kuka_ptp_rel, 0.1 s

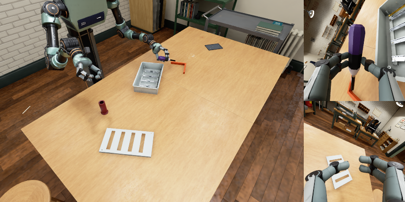R joints 30 29 106 16 -67 74, 701 -400 364, 92 -14 -36, 6 -87 49, 20, tips 0 -19 129, 12 18 131, -12 18 131. L joints -2 13 104 32 -31 10, 622 250 127, 93 -22 -31, -37 -42 -83, 24, tips 0 22 145, 12 -19 146, -12 -20 146. Torso joints 689. Base. Camera 1319 -706 877, -46 52 -72, 76 65 -1

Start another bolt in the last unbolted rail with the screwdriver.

L: PTP_REL {A1 1.89, A2 0.58, A3 -0.76, A4 4.31, A5 -2.14, A6 -0.10}
L: GRIP(9.7)
